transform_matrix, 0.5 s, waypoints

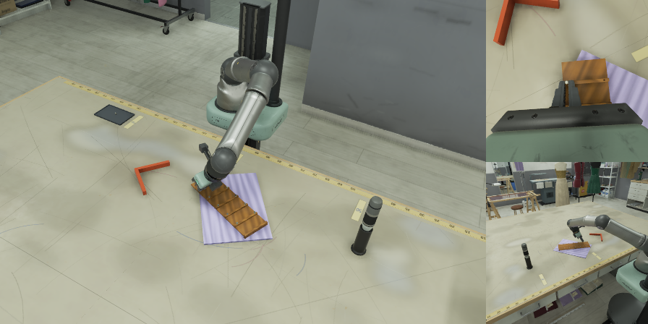R 581 176 43, -19 -47 -86, -92 38 -1, 6. Base. Camera 1447 736 1030, -69 -33 -65, -47 88 5
matrix: -0.334 -0.924 -0.186 0.581 -0.798 0.382 -0.467 0.176 0.502 -0.007 -0.865 0.043; gripper: 0.006
base: 0.000 0.000 0.000

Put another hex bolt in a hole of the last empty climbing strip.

matrix: -0.341 -0.922 -0.180 0.580 -0.802 0.386 -0.457 0.177 0.491 -0.011 -0.871 0.036; gripper: 0.000
